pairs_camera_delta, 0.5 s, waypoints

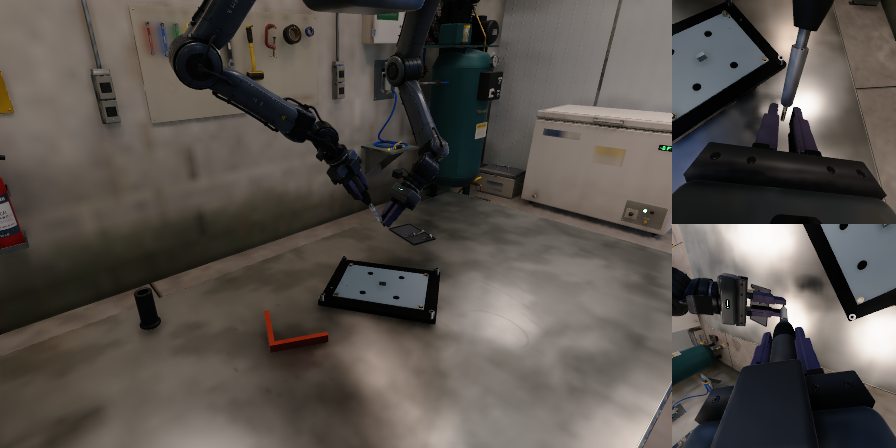R 73 -98 1165, 51 66 55, -51 75 -42, 32. L 156 -11 1246, -60 80 3, -43 -36 83, 19. Base. Camera 608, -1 -92 -40

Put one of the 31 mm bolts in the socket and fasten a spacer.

R: position x=+2 y=+1 z=-5 rotation rx=+0.0 ry=-0.1 rz=+0.2 grip=-10 | L: position x=+21 y=-6 z=+20 rotation rx=+1.2 ry=+2.8 rz=-0.9 grip=-1
